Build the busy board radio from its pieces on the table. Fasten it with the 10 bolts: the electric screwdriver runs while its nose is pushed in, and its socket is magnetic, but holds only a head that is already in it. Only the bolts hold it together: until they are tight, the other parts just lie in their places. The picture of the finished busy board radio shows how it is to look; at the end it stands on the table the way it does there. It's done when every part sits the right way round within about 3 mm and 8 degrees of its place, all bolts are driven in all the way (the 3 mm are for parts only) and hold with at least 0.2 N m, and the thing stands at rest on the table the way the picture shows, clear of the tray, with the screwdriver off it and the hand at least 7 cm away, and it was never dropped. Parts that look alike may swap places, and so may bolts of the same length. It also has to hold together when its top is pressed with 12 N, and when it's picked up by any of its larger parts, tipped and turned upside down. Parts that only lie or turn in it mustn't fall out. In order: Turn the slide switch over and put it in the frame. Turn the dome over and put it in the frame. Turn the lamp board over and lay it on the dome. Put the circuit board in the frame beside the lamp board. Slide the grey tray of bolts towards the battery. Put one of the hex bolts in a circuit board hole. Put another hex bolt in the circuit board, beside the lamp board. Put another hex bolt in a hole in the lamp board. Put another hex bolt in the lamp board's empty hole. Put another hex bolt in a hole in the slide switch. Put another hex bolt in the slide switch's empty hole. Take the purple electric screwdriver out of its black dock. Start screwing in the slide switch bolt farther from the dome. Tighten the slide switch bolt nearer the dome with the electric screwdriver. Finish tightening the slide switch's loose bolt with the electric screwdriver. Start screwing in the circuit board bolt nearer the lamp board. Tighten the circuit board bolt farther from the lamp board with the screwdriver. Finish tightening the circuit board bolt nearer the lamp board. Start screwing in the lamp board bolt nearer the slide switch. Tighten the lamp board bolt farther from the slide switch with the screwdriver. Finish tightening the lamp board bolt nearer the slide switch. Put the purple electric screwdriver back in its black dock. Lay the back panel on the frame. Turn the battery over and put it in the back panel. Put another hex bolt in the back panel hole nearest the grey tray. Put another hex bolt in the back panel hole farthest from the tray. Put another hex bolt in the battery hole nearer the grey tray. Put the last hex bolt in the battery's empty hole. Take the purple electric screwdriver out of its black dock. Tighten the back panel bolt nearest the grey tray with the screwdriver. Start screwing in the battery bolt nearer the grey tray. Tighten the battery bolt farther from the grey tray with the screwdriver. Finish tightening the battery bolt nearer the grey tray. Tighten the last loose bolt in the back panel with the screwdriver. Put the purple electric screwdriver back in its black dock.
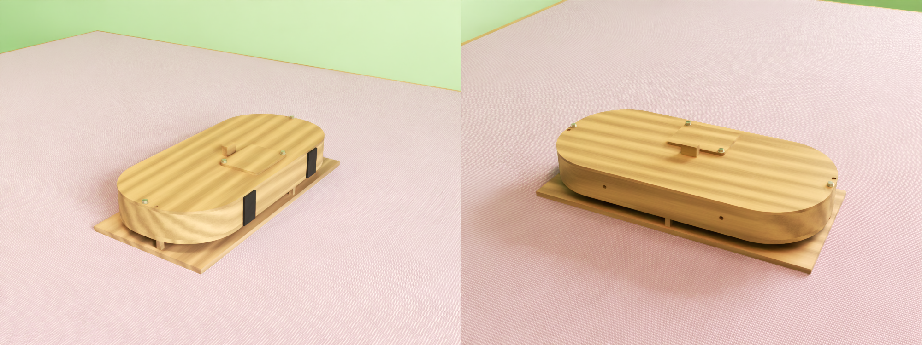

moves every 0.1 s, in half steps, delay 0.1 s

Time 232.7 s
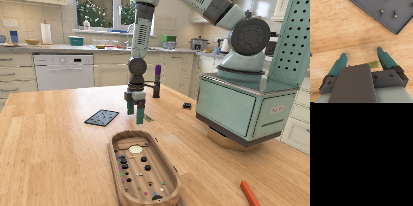C520 R485588440500600499453500588094e502449440

R542490534500492500500
R546494534500492500500
R540498530502492499500
R528500520
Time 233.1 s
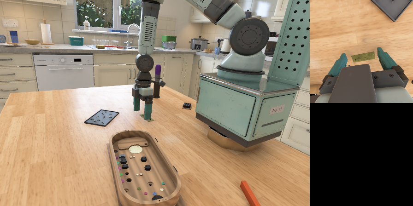C520 R493585446500600499449500586094e506446445

R517500513
R509500507
R503500503500498500500
hold
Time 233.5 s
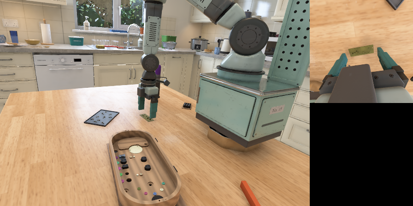C520 R497585449500600500447500585094e507445446

R499500498
hold
hold
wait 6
R500504500
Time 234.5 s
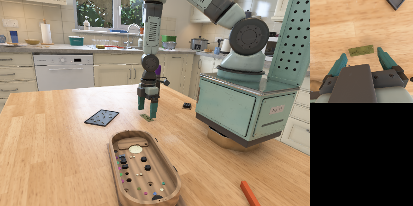C520 R497585449500600500446500584094e507445446

R502508499
R502512499
R502518499
R500518500
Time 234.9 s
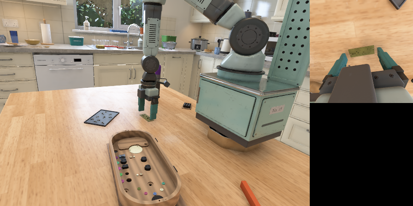C520 R497588449500600500446500584094e505448445

R500516500
R500510500
hold
hold
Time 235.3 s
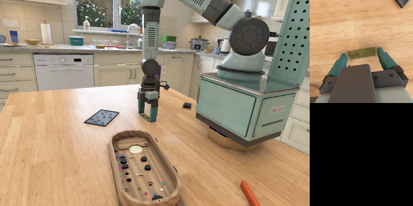C520 R497590449500600500446500584094e504450445

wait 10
R501504502
R499506503
R499506503
R500504500
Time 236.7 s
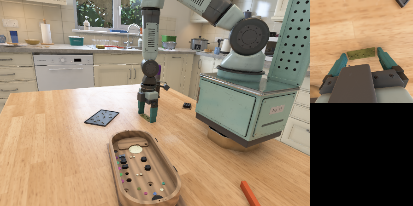C520 R497591449500600500446500584094e503450445

hold
R500504500500502500497
R500502500
hold
R500502500500500500497
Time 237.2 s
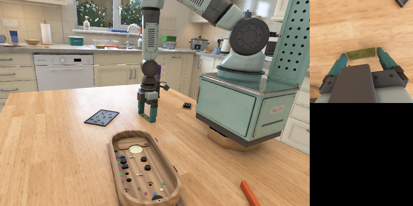C520 R497591449500600500447500585091e503451446

hold
R502502499500500500497
hold
R500502500500498500497
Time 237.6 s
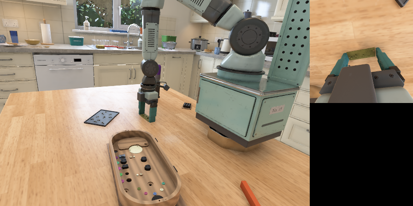C520 R497591449500600500447500585085e503451446

hold
R500502500500500500497
hold
hold
R500500500
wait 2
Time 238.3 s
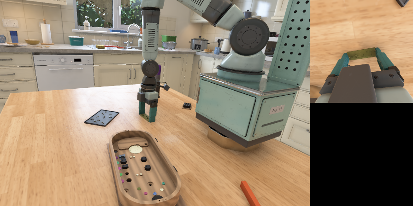C520 R497591449500600500446500584083e503451446

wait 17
R500496500
R500488500
R499476498500498500500
R498464494500494500500
R499454485500486500500
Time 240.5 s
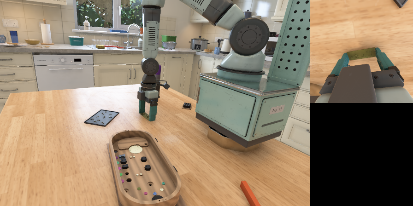C520 R497588449500600500446500584083e505448446

R499450473500474500500
R493454456500460500500
R491462439500444500500
R491472427502434499500
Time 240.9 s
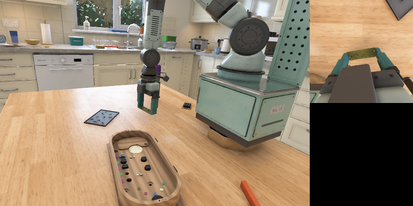C520 R497579443500600500432500573083e510439442

R491480420502426499500
R491484416500422500500
R496486417500422500500
R495486415500424500500
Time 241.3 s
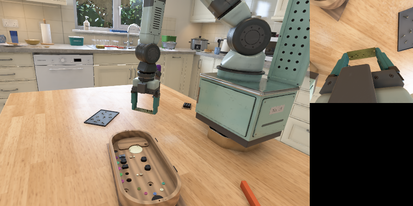C520 R495574427500600501404500529083e511435430

R495488408502422499500
R494490411502424499500
R495492408500422500500
R497494414499422498500
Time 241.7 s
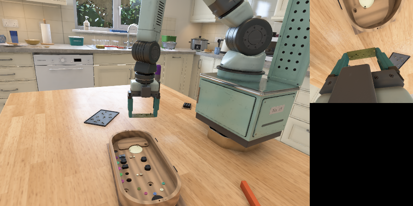C520 R494571409500600502403500474083e511434420

R501494415499422498500
R500496415500424500500
R499500413500422500500
R497502414500422500500
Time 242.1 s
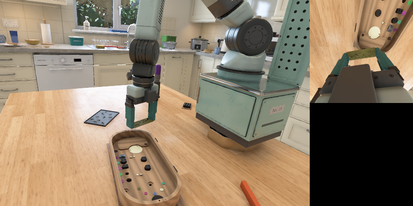C520 R493570391500600502432501426083e510435415

R500500415498424501500
R497500414498424501500
R495502415500426500500
R496508423500430500500
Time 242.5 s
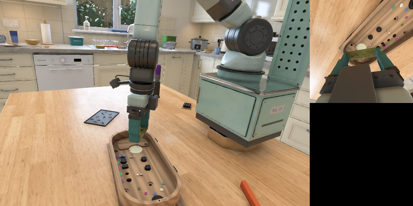C520 R493570373499600501482501402083e506440411

R498516435497440499500
R498522454498458501500
R499524468500472500500
R501520485500484500500
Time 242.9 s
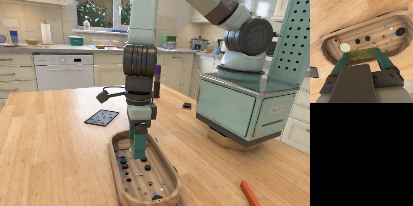C520 R492573359499600500525500403083e502448406

R500516494
R499512498
hold
hold
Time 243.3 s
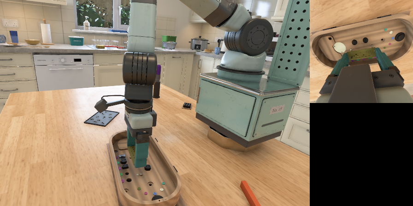C520 R492577357499600500532500405083e500451404

hold
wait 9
R500506500
R500514500
R501524497
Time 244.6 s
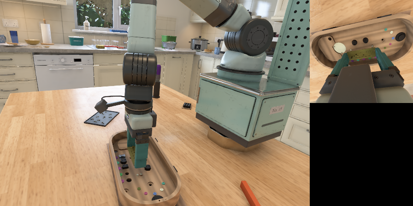C520 R492577357499600500532500405083e500452404

R501530497
R501526497
R500518500
hold
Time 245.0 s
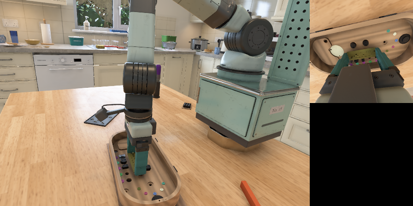C520 R492583357499600500532500405083e498456401

hold
hold
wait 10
R502502499
R502504499
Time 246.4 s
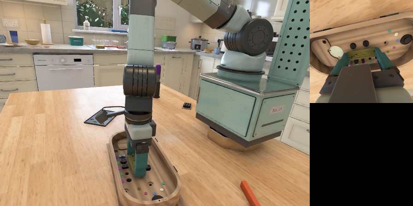C520 R492583357499600500532500405083e498456401

R500504500
R498504501
hold
R500502500
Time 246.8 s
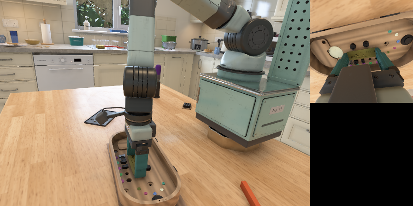C520 R492584357499600500532500405083e498457401

R500502500
hold
R500504500
hold
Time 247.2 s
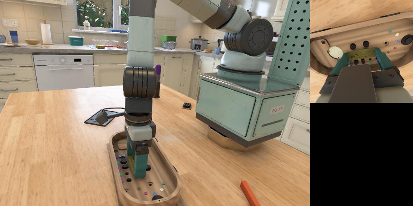C520 R492584357499600500532500405083e498457401

hold
hold
hold
R500502500
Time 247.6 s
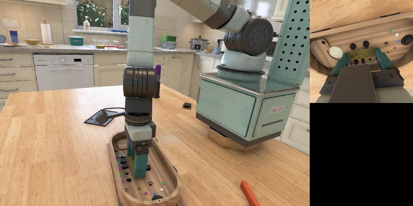C520 R492584357499600500532500405083e498457401

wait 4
Re514488474
hold
hold
hold
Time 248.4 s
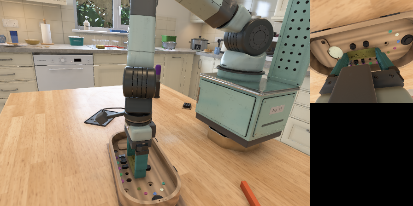C520 R492584357499600500532500405083e500455398

hold
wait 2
R501502502502500499505
hold
R502500499
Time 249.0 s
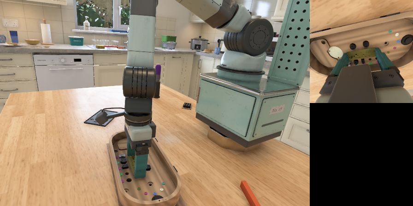C520 R492584357499600500532500405085e500455398

hold
hold
hold
R500502500
hold
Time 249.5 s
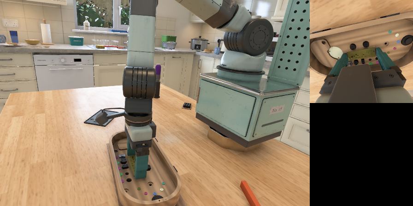C520 R492584357499600500532501405088e500455397

hold
hold
hold
Re506494492
hold
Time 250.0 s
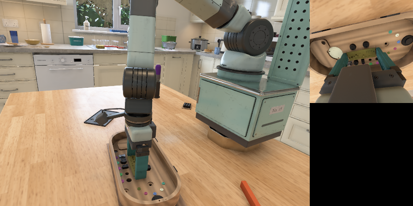C520 R492585357499600500532500405088e500455397

hold
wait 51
R500496500
R500488500
R500474500
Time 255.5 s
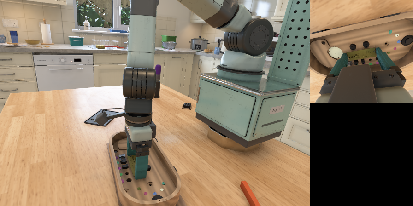C520 R492584357499600500532501405088e500455396

R499460503
R498446507499500503500
R495438510497502503506
R487438522496508508500
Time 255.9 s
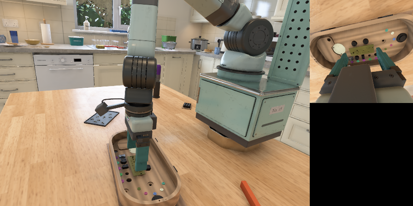C520 R492577358499600500532500405088e503449400

R477444538494514513500
R466460561492520520500
R455472582487524524500
R459486581488522521500
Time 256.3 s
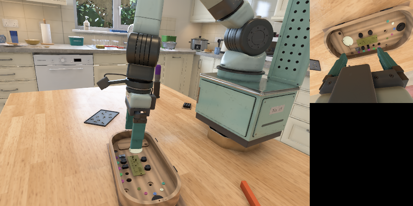C520 R488566365489599496523499403094e510437405

R468492565490516514500e528474484
R478500546493512509500
R478502546494512506500
R475504549494510506500e476512581
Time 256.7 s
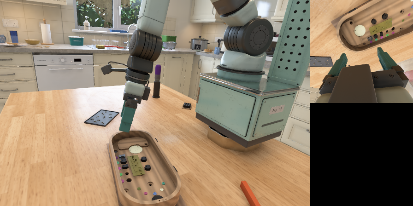C520 R481564379477597491511493401094e516431405

R461508569492512507500
R452516587489514506500
R454524597491514499500
R458530604494514494500
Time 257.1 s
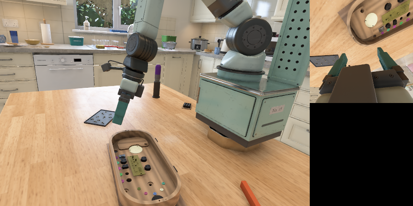C520 R474565393472595488503488401094e511434424

R462534601498514488500
R462534603502514482500
R465530591505512479500e470534387
R467528586509514478500
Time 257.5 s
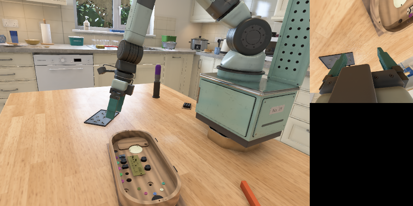C520 R466573414479597488491486401094e507439424

R473528580513514476500
R476522570513514478500
R483516553513510483500
R489512536509508488500
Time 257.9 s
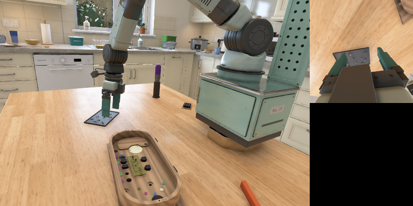C520 R460578431495600496480495402094e500451408

R493508517504504494500
hold
hold
hold
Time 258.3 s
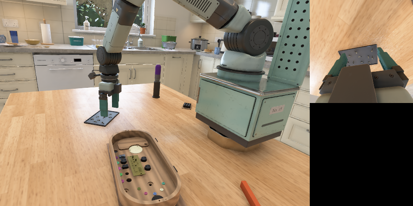C520 R458579435500600500476500403094e497456405

hold
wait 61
R499502504500500500460
R498502513500500500460
R499504526500500500460
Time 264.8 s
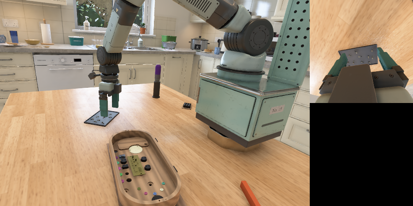C520 R458580436500600500477500403090e497456405

R496506544500500500460
R495508557500500500460
R496512572500500500460e488516555
R496514572
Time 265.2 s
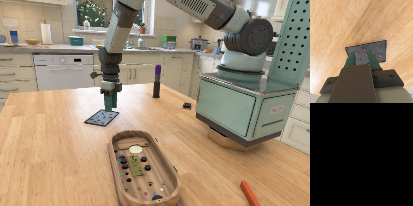C520 R457581445500600500477500403032e496458411

R497518563
R498520547
R499522532
R500518517
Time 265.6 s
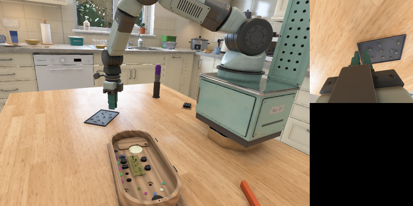C520 R457585457500600500477500403014e494462420

R500514506
R498508501
hold
hold
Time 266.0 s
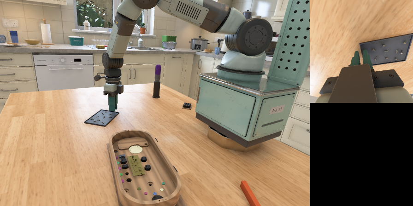C520 R456587459500600500477500403014e493465423

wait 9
R500504500
R502510499
R501512497
R501508497
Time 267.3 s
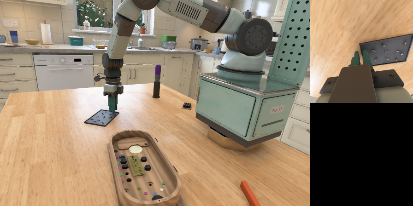C520 R457588459500600500477500403014e492466423

R500506500
R500504500
R500504500
hold
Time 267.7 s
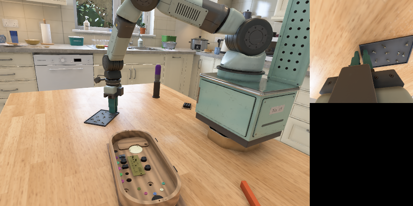C520 R457590459500600500477500403014e492467423

R500500500
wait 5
R500500500500500500486
hold
hold
hold
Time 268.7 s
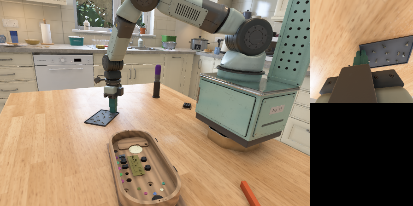C520 R457590459500600500477500403003e492467423

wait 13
R502500499
R506500498
R515500499
R525500498
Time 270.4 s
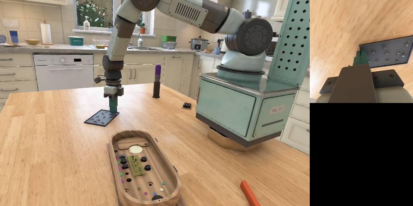C520 R457590458500600500476500403003e492467423

R536500500
R547498500
R558498501
R561500499
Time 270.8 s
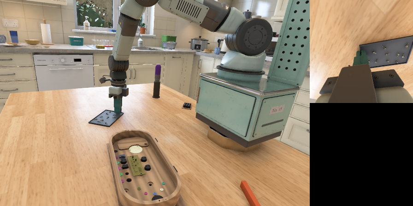C520 R465590458499600500475500403003e494462425

R565500498
R567500497
R565502498
R567502497
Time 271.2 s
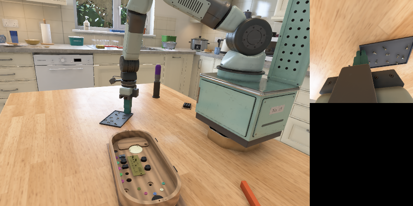C520 R475590458499600500475500403002e496457429

R568502499
R566502500
R562502501
R556502501
